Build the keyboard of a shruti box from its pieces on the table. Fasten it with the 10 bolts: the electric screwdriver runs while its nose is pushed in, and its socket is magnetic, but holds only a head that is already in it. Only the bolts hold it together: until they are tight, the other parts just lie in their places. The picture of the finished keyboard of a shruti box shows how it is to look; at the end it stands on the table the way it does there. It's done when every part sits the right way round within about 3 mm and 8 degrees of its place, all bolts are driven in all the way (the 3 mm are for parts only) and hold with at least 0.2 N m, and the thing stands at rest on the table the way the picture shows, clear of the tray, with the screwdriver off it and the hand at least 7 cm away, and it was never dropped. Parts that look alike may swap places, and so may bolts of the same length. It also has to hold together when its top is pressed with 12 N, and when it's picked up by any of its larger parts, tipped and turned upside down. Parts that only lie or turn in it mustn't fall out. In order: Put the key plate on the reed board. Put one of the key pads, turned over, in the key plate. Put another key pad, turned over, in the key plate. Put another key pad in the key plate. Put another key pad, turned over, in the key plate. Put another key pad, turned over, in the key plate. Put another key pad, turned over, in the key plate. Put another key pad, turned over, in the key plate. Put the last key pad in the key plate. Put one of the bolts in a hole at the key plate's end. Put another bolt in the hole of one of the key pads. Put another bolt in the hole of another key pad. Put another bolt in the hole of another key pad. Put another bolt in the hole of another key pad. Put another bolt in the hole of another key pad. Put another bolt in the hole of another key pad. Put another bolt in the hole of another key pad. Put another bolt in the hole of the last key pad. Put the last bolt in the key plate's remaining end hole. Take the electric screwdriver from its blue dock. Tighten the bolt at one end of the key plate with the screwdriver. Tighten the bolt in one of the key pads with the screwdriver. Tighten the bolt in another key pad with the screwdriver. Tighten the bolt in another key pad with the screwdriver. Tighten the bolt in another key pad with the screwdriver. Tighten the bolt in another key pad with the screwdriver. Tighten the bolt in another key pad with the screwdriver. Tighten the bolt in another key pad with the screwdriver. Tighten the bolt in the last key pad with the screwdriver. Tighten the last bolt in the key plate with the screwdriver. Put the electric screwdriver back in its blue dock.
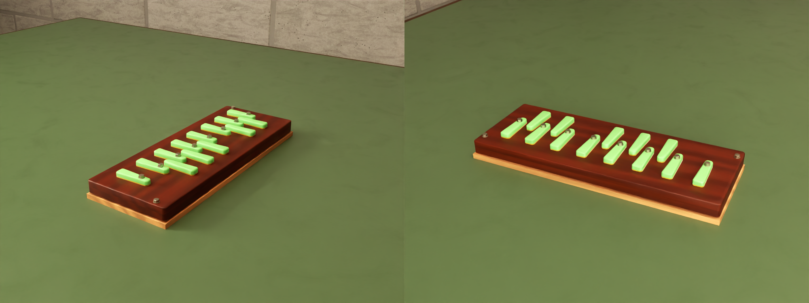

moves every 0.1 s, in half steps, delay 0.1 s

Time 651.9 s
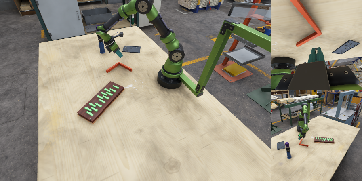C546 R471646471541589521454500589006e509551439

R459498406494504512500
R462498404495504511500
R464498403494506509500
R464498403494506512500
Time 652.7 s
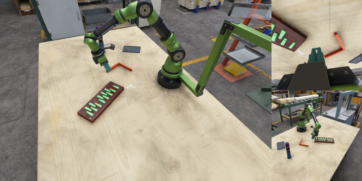C546 R456645429527595512460500592006e508553427

R471502402494506512500
R472504404494504512500
R474504403495504514500
R476506402495506514500
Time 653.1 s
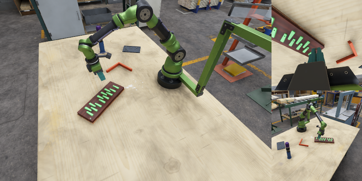C546 R451646411520598508463500593006e507554422

R476506399495506514500
R476508399493506515500
R474512400495506516500
R474516400495506516500
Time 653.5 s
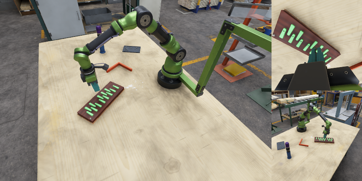C546 R446647390511599503468500595006e506558414

R475518404495506516500
R477522410493508517500
R480524425495508516500
R485524445496506515500
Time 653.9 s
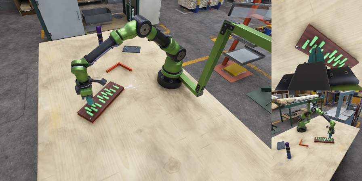C546 R441651370499600499473500596006e505564405

R488520467497502510500
R494514482497502507500
R499506491
hold
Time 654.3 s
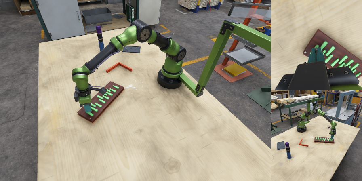C546 R439655363492600498475500597006e504567401

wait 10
R500502500
R501504502500498497500
R501506502
R498506501
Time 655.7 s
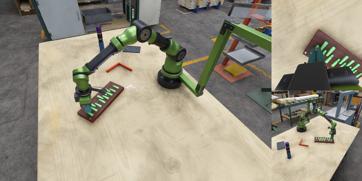C546 R439656363493600498474500597006e504567401

hold
R500504500500500503500
R500504500499500506500
R500504500497500507500
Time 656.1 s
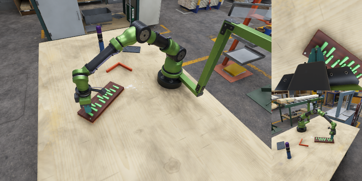C546 R439657363493600498474500597006e504567401

R500502500497500510500
R500502500496500515500
R500502500495500521500
R503502500495500521500
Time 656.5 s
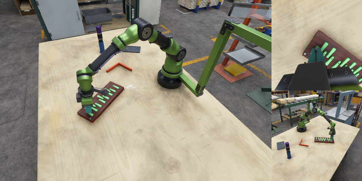C546 R439657363485599496474500597006e506564401

R503502500496500518500
R500500500496500515500
R500500500497500510500
hold
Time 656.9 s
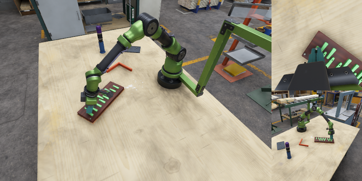C546 R439658363471596493474500597006e511560401

hold
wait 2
R500500500500500500514
R500500500500500500505
hold
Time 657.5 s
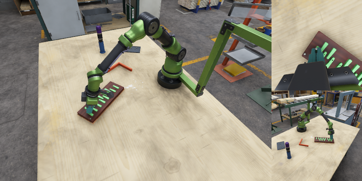C546 R439658363470595492474500597006e512559401

hold
hold
hold
hold
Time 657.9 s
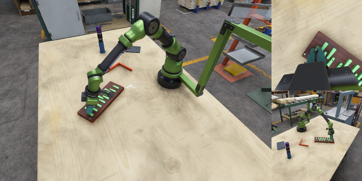C546 R439658363470595492474500597011e512559401

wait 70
R500498500
R500494503500500500504
R501486509500496497500
R504478519503492493500
R506468535505486486500
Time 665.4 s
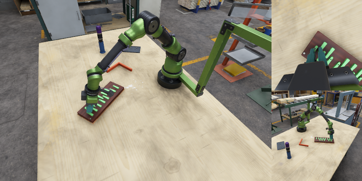C546 R439656364471595492472500596015e512559402

R507464554507480483500
R511468573509474479500
R513476587510470476500
R514482594511472477500
